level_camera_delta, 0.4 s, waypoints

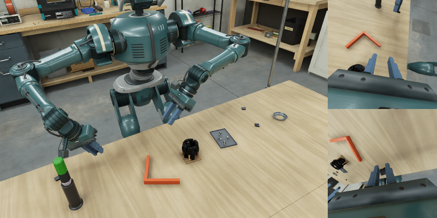R -281 622 658, 41 89 21, -91 41 2, 18. L -9 559 758, -57 77 -29, -45 -1 89, 32. Base. Camera 721, -3 56 83, 100 5 0

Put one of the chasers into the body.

R595486534533544497492 L499501500500500500500
